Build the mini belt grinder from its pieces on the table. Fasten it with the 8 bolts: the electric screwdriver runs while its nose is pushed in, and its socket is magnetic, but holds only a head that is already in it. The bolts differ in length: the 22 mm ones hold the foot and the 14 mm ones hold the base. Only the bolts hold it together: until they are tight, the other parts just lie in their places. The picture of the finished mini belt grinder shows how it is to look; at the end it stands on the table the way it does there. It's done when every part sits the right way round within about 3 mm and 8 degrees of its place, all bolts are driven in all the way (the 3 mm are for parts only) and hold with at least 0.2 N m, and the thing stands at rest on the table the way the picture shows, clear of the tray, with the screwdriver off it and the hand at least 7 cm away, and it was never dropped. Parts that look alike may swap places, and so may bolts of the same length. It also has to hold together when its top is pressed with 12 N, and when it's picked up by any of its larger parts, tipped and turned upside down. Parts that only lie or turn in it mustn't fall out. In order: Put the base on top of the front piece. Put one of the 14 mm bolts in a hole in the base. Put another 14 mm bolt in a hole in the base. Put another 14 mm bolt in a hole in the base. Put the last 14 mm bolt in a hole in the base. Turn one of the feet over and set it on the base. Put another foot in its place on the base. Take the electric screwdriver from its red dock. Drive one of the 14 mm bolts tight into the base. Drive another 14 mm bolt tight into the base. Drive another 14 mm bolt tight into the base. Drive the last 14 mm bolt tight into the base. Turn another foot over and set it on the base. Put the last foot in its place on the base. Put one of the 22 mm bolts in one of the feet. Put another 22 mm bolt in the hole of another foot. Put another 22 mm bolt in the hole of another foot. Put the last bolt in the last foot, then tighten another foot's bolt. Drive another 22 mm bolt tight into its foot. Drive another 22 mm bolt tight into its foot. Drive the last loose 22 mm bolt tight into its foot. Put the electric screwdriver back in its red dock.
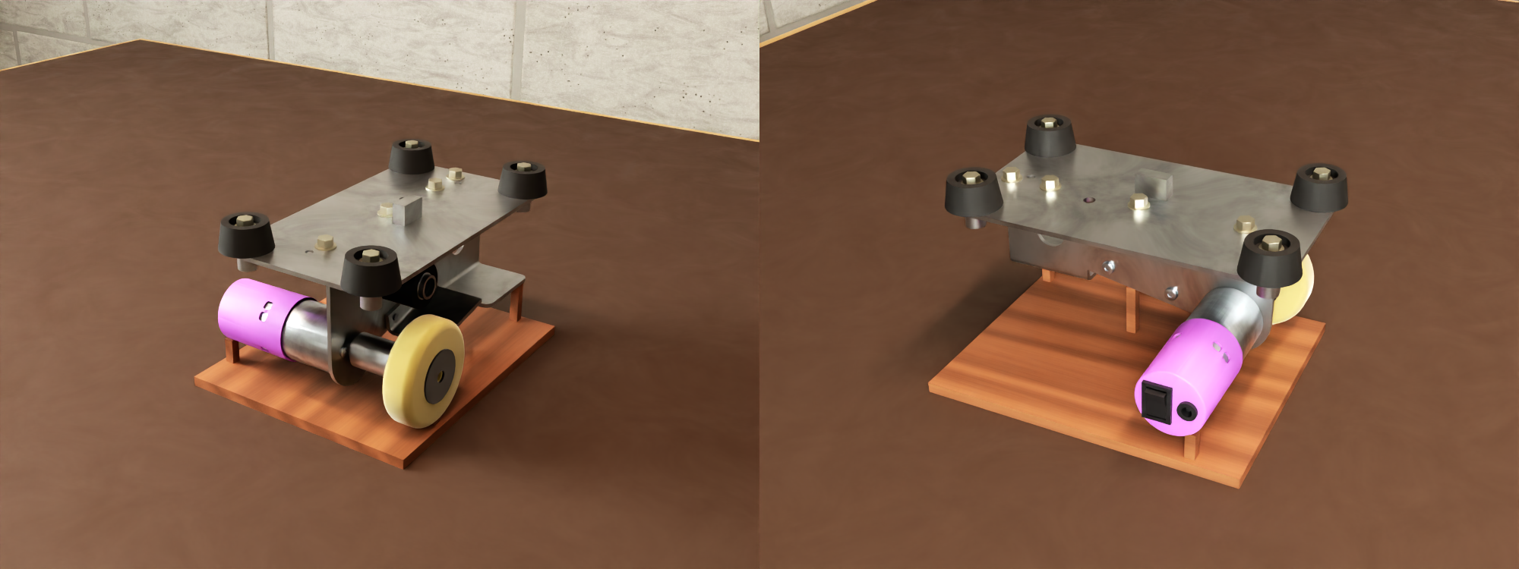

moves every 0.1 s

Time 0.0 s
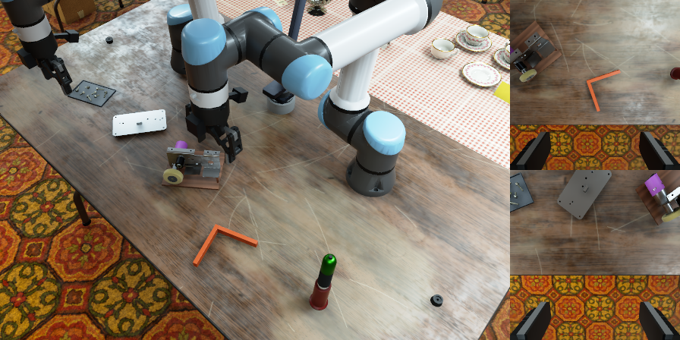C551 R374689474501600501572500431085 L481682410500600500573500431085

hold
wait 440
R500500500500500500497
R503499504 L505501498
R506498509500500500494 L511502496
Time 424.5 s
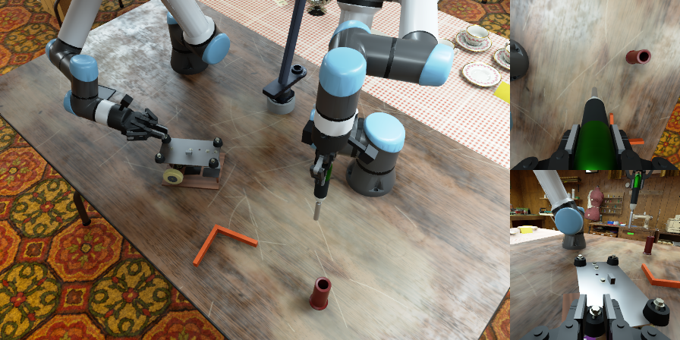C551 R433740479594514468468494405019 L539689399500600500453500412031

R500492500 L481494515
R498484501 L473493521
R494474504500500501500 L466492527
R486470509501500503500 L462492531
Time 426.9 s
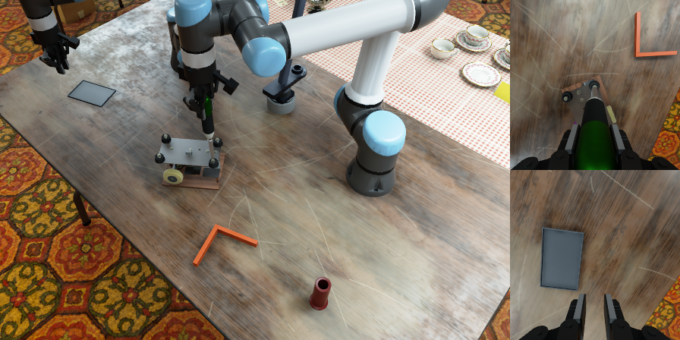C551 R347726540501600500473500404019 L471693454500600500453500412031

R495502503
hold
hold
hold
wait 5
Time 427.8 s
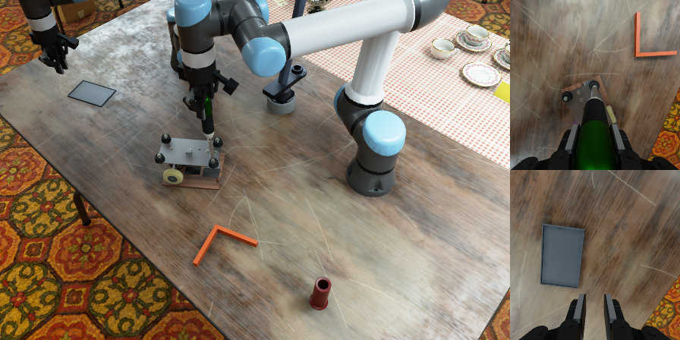C551 R346727540500600500473500404019 L471693454500600500453500412031

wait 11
L501501500
L501504499
L500505499
L500504499
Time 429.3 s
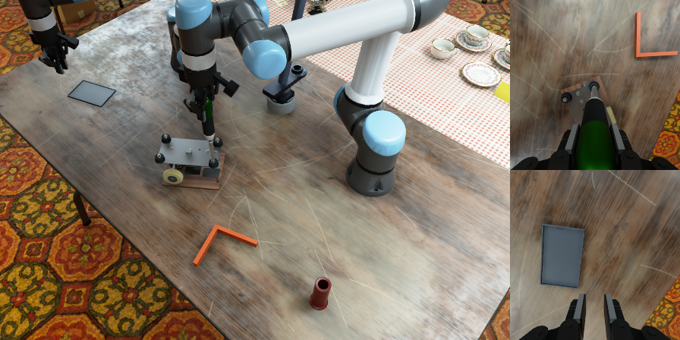C551 R346727540500600500473500404019 L471695454500600500453500412031

L500503500
L500503500
L500503500
L500503501
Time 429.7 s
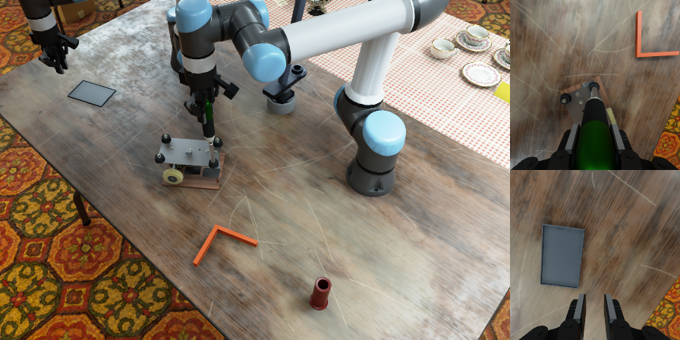C551 R346727540500600500473500404019 L471697454500600500453500412031

L500503501
L501504502
L501505501
L501505501
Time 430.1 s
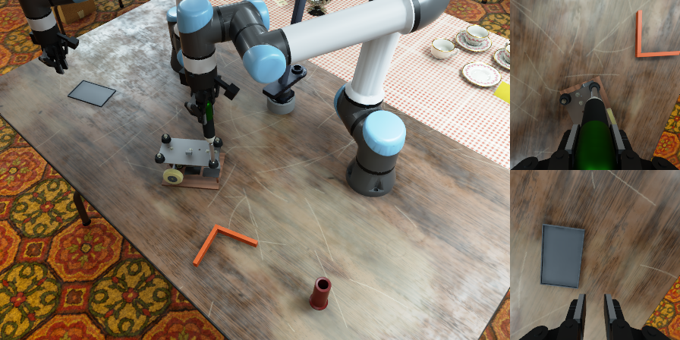C551 R346727540500600500473500404019 L471698454500600499453499412031

hold
L501505501
hold
hold
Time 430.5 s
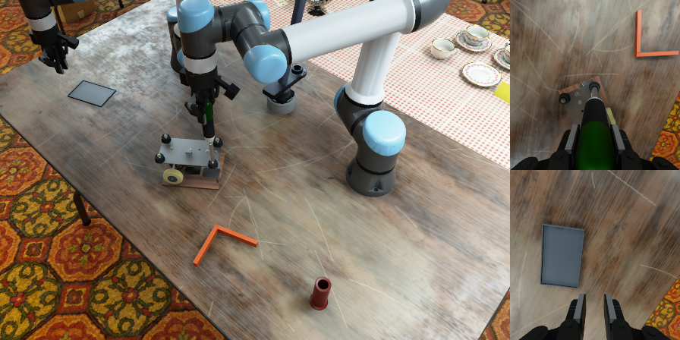C551 R346727540500600500473500404019 L471697454499600499453499412031

L500500500500500500500
hold
hold
hold
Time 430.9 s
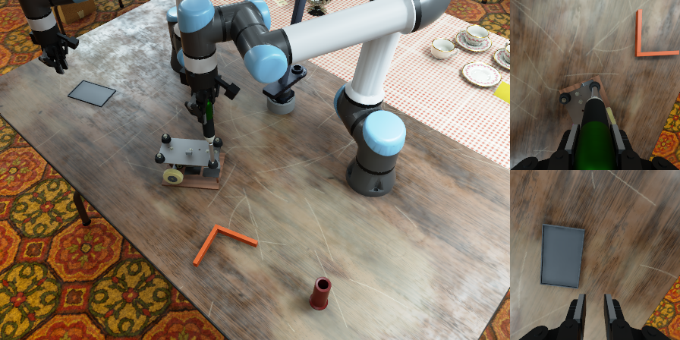C551 R346727540500600500473500404019 L471697454499600499453499412031

L500501500500500499500
hold
hold
hold
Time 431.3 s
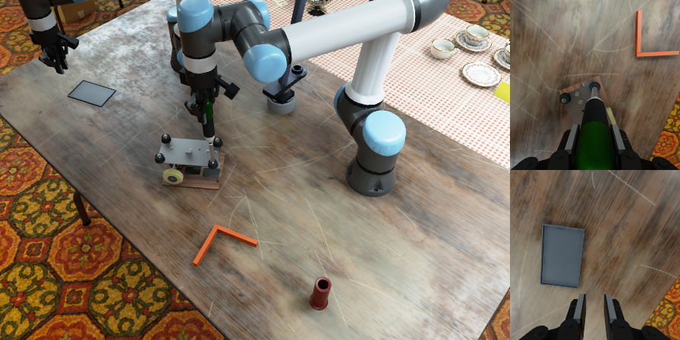C551 R346727540500600500473500404019 L471697454499600499453499412031

hold
hold
hold
hold
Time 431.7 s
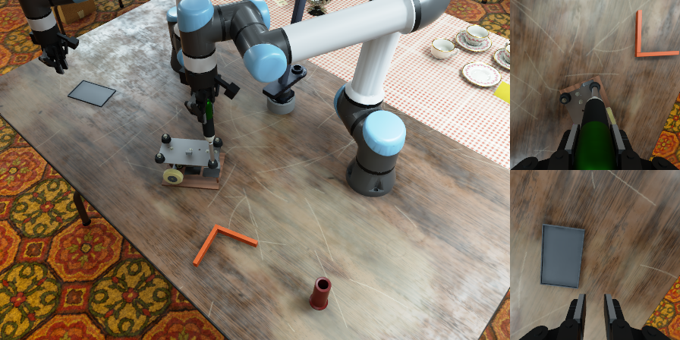C551 R346727540500600500473500404019 L471697454499600499453499412031

hold
hold
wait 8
L501500500501500499500
L501496500
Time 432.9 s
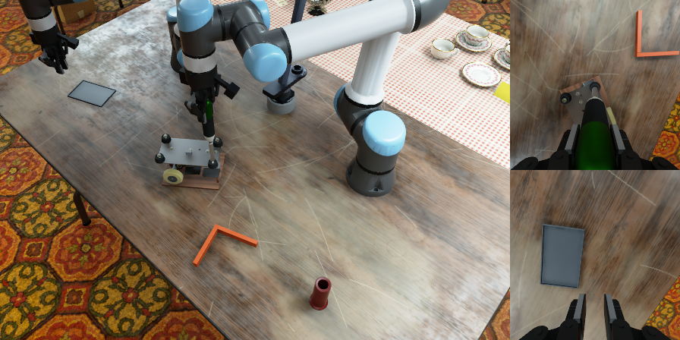C551 R346727540500600500473500404019 L472696454500600500453500412031

L501493501
L500490502
L501491503
L501497502
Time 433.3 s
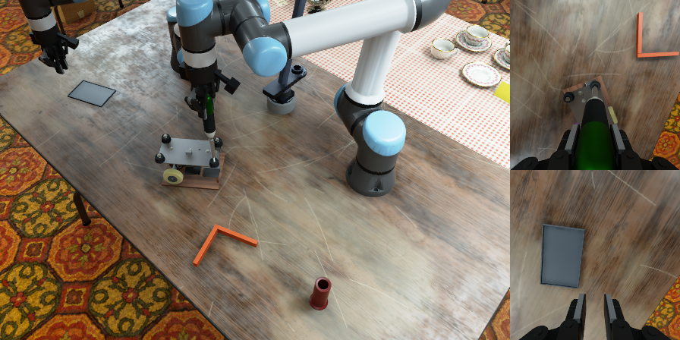C551 R346727540500600500473500404019 L472694455500600500453500412031

hold
hold
hold
hold
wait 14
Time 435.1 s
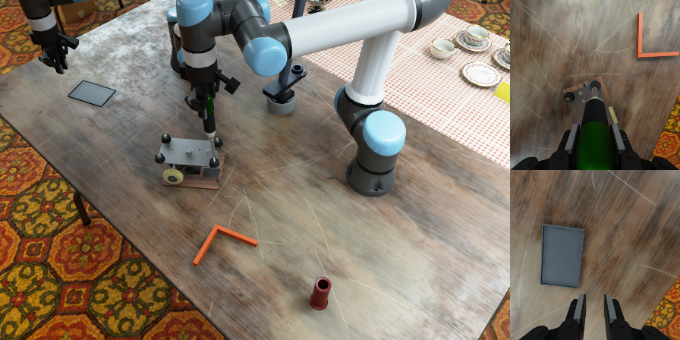C551 R346727540500600500473500404019 L472694455500600500453500412031

hold
hold
hold
hold
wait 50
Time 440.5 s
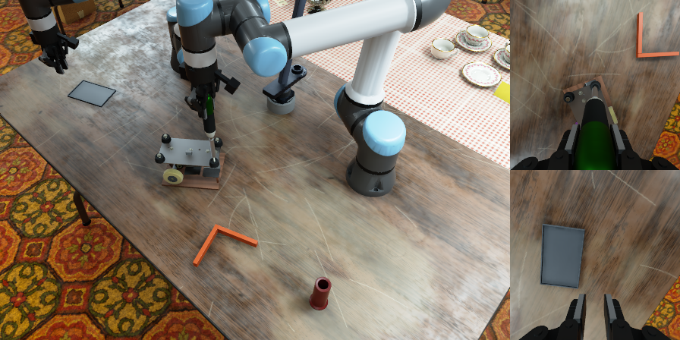C551 R346727540500600500473500404019 L472694455500600500453500412031

hold
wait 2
L500500499
hold
hold
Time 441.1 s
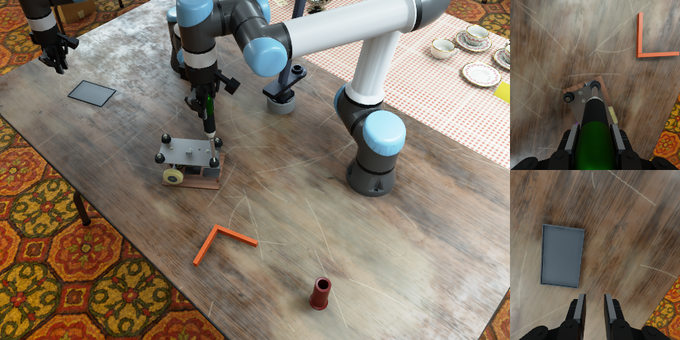C551 R346727540500600500473500404019 L472694455500600501453501412031

L499500500
L499501500
hold
L500502500
hold
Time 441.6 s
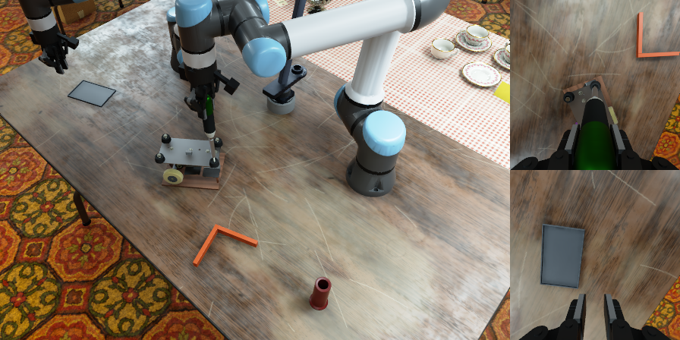C551 R346727540500600500473500404019 L472694455501600501453501412031

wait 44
L500500500
L500499500
L500499499
hold
hold
hold
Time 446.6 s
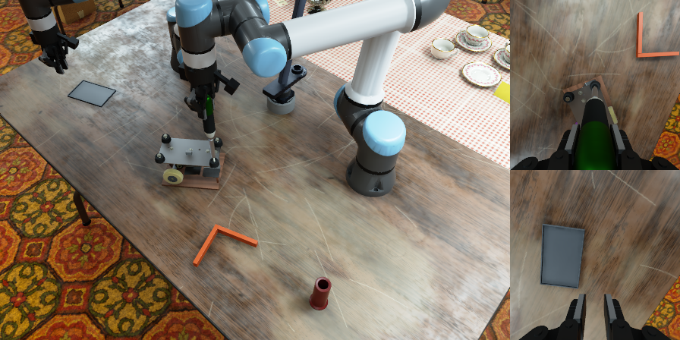C551 R346727540500600500473500404019 L472694455501600501453501412031

L500500499
L500501499
hold
L500502500
hold
L500502500
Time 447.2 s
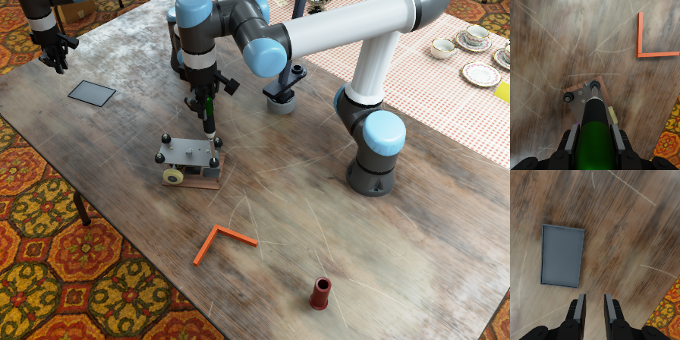C551 R346727540500600500473500404019 L472694454501600501453501412031

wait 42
L500501500
L500500500
L499500500
L499500499
hold
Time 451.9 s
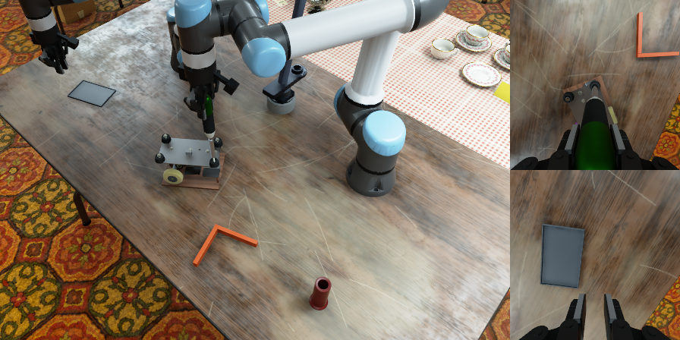C551 R346727540500600500473500404019 L471694454501600501453501412031

hold
L500501500
hold
L500502500
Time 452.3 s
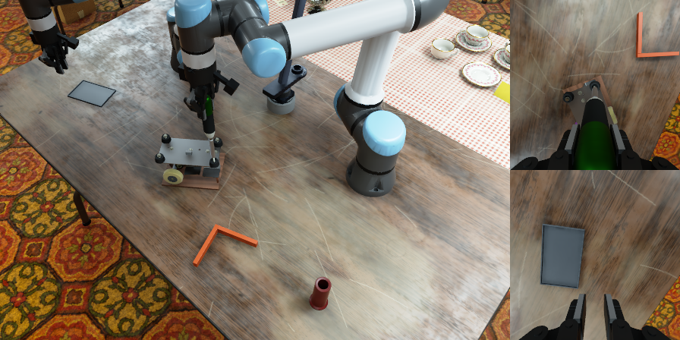C551 R346727540500600500473500404019 L472694454501600501453501412031

hold
L499502500
hold
hold
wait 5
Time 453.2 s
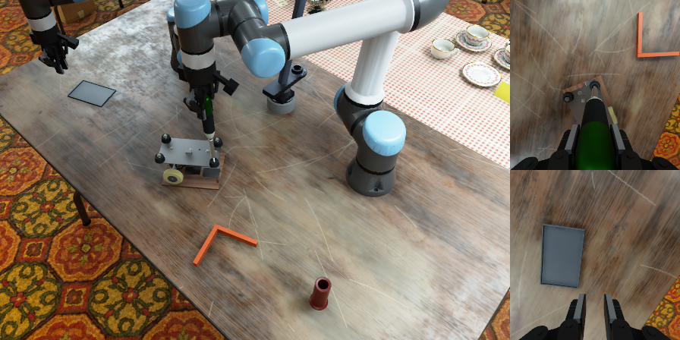C551 R346727540500600500473500404019 L471694454501600501453501412031

hold
hold
hold
hold
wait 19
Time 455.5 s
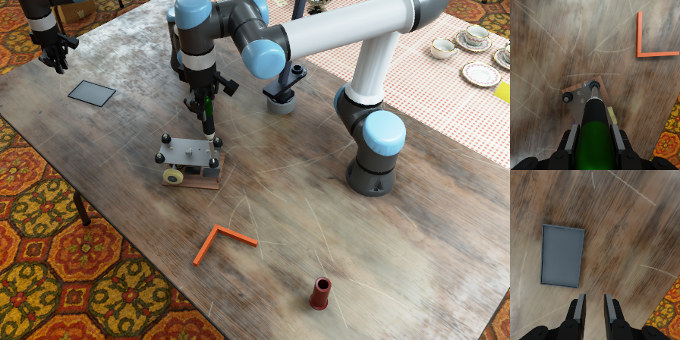C551 R346727540500600500473500404019 L471695454500600500453501412031

hold
hold
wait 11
L500497500
L500496500
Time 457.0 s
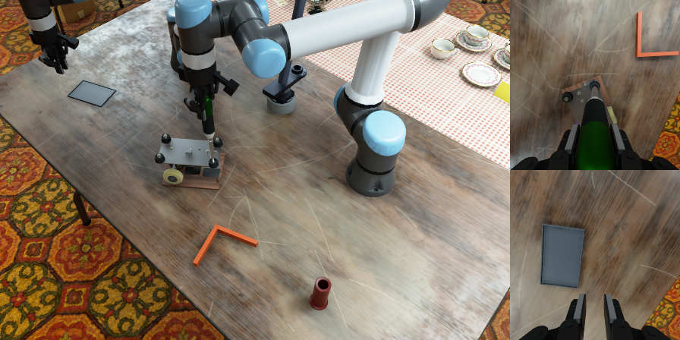C551 R346727540500600500473500404019 L471694454500600500453500412031

hold
L500498499
hold
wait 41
L500498501
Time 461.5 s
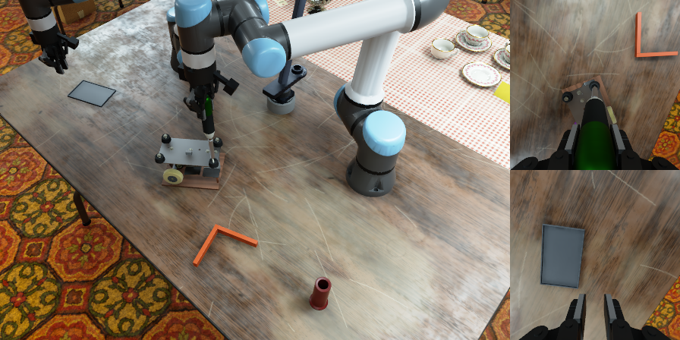C551 R346727540500600500473500404019 L471694454500600500453500412031

hold
L501499501
hold
hold
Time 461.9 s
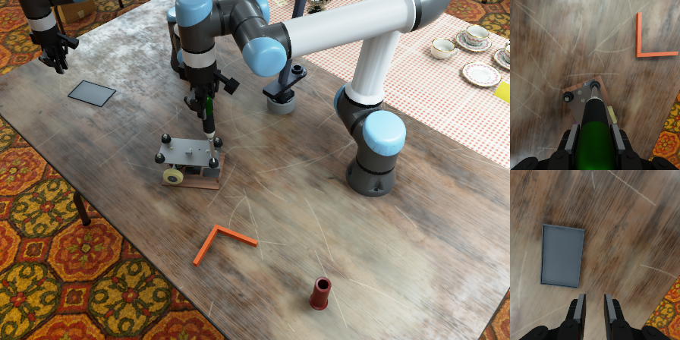C551 R346727540500600500473500404019 L472693454500600500453500412031

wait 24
L499498500
hold
hold
hold
hold
hold
hold
hold
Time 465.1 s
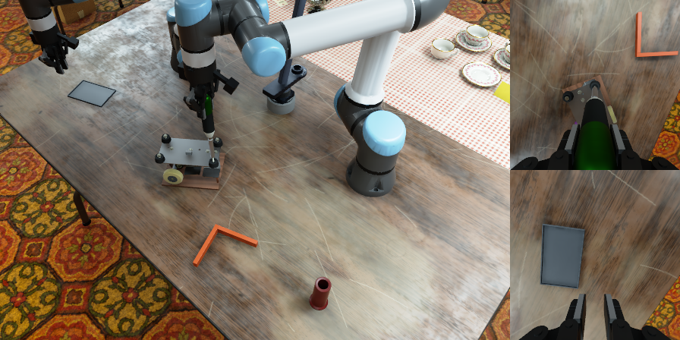C551 R346727540500600500473500404019 L471693454500600500453500412031

hold
hold
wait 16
L500500500
L500501500
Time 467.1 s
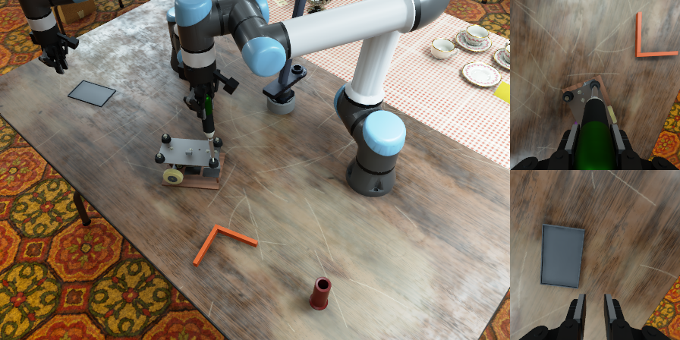C551 R346727540500600500473500404019 L471693454500600500453500412031

L500502500
hold
L500501501
hold
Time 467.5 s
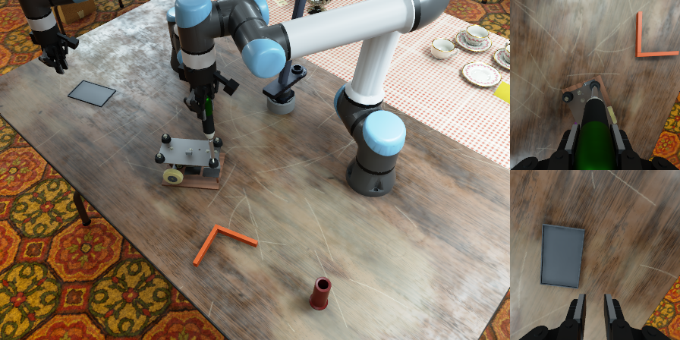C551 R346727540500600500473500404019 L471694455500600500453500412031

L500499500
hold
hold
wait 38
L500500500
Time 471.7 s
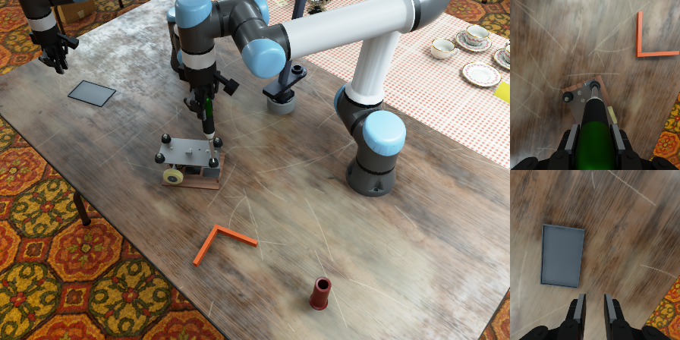C551 R346727540500600500473500404019 L471694455500600500453500412031

L500501500
L501502500
L501503500
L500502500
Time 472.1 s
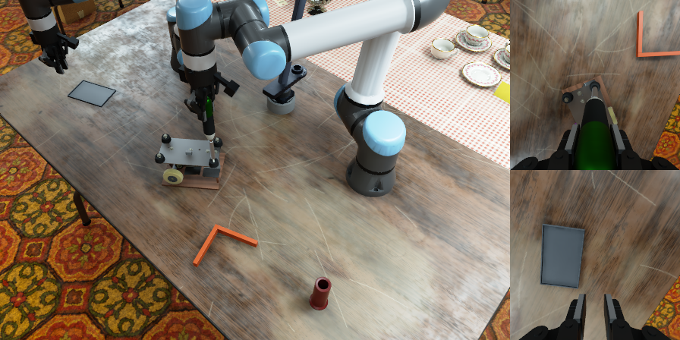C551 R346727540500600500473500404019 L471696455500600500453500412031

L500502500
L500502500
L500502500
L500501500
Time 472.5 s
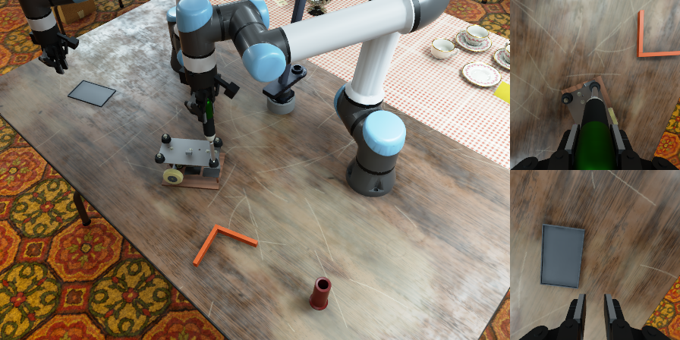C551 R346727540500600500473500404019 L471697455500600500453500412031

L500501500
L500501500
L500501500
hold
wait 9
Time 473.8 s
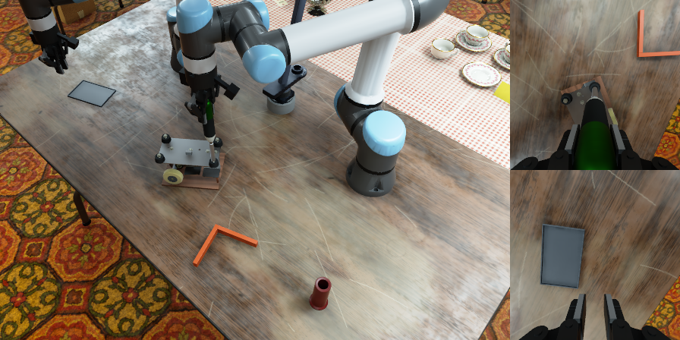C551 R346727540500600500473500404019 L471698455500600500453500412031

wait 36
L500501500
L500503500
L500504500
L500504500
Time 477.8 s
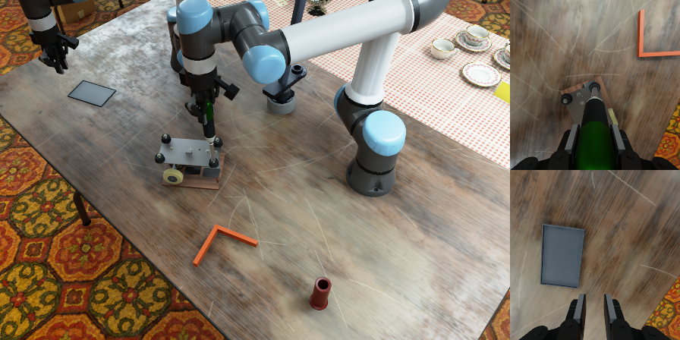C551 R346727540500600500473500404019 L471698455500600500453500412031

L500504500
hold
L500504500
hold
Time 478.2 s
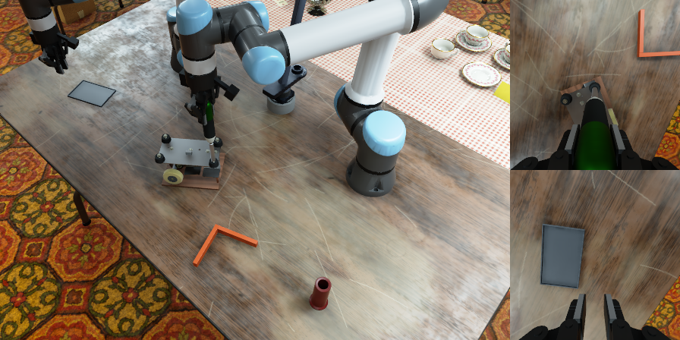C551 R346727540500600500473500404019 L471699455501600500453500412031

hold
hold
L500504501
hold
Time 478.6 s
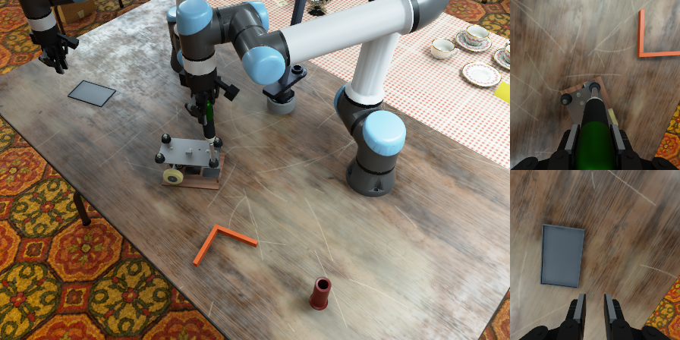C551 R346727540500600500473500404019 L471699455501600500453500412031

hold
L500504500
hold
hold
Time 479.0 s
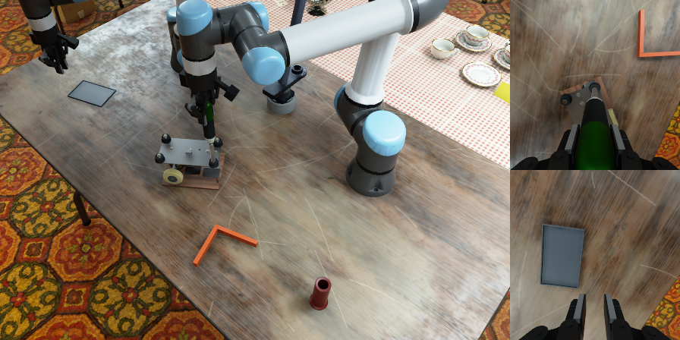C551 R346727540500600500473500404019 L471699455501600500453500412031

hold
L501504500
hold
hold
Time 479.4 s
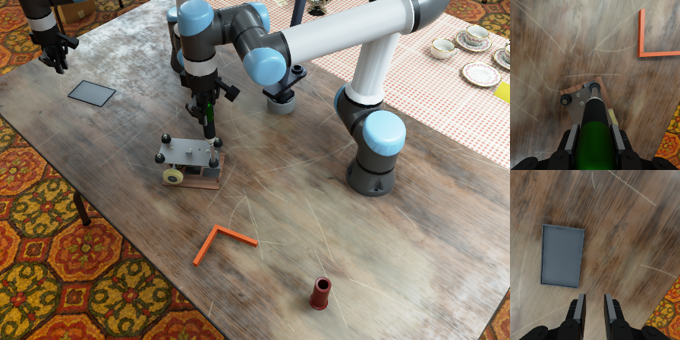C551 R346727540500600500473500404019 L472699455500600500453500412031

L500504501
hold
hold
L500504500
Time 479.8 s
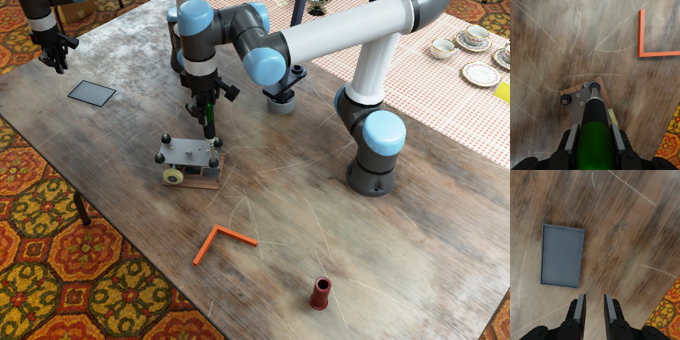C551 R346727540500600500473500404019 L472699455500600500453500412031

hold
hold
L500504500
hold
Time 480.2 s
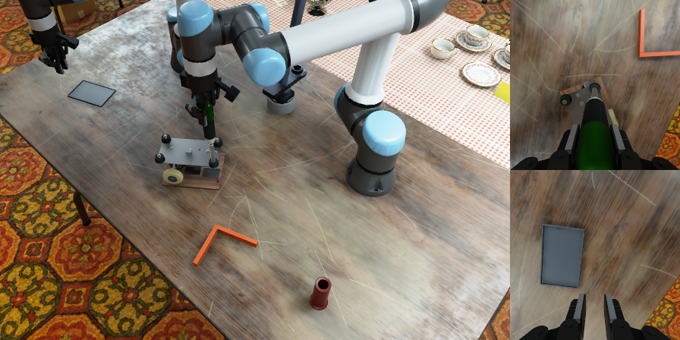C551 R346727540500600500473500404019 L472700455500600500453500412031

L500504500
hold
L500504500
hold
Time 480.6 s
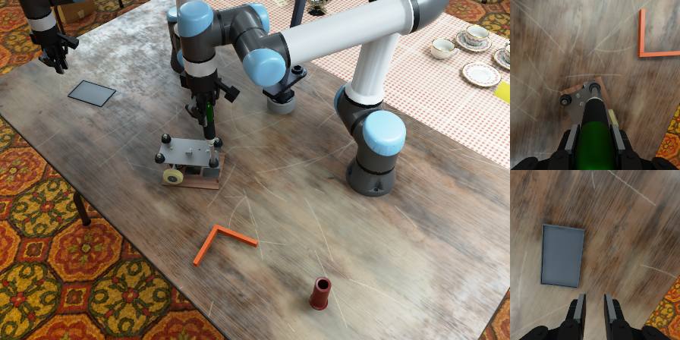C551 R346727540500600500473500404019 L472700455500600500453500412031

L500504500
hold
L500504500
L500505500
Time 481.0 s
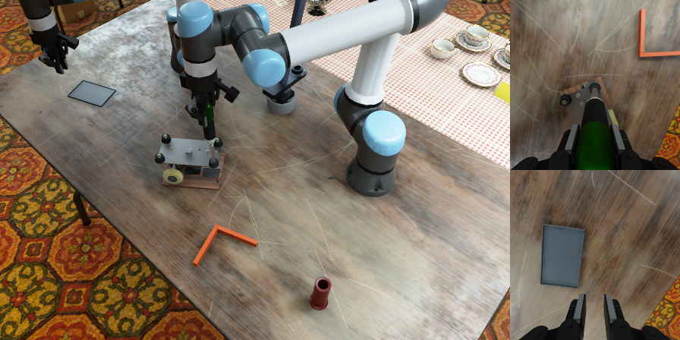C551 R346727540500600500473500404019 L471700455500600500453500412031

hold
hold
hold
hold
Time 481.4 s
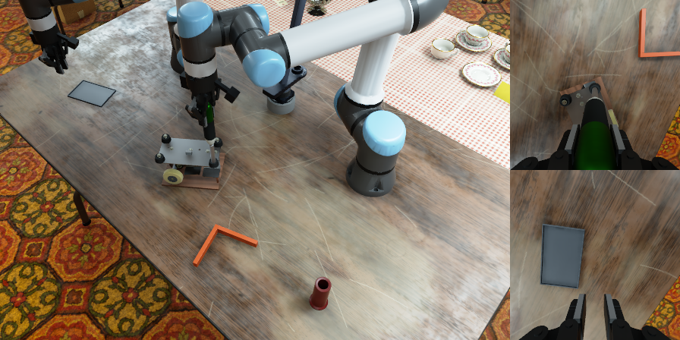C551 R346727540500600500473500404019 L472700454500600500454500411031

hold
hold
hold
hold
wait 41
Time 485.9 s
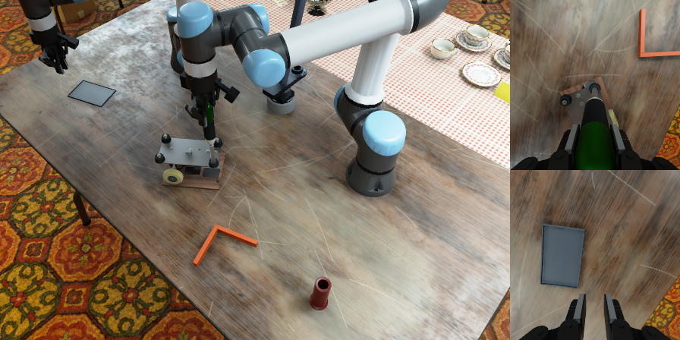C551 R346727540500600500473500404019 L472700455500600500453500412031

hold
hold
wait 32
L500501500
L500496500
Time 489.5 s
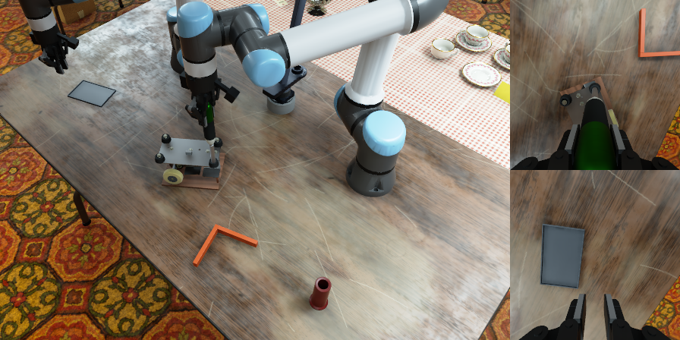C551 R346727540500600500473500404019 L471700455500600500453500412031

L500489502
L500481504
L501475513
L503478524
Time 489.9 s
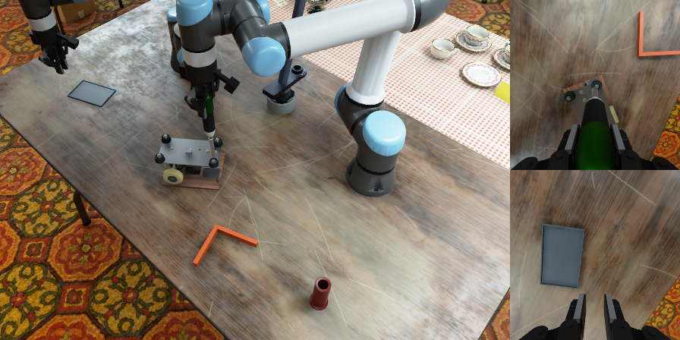C551 R346727540500600500473500404019 L472693457500600500453500412031

L504485533500500501500
L504494536
L504502530501500501500
L503507520
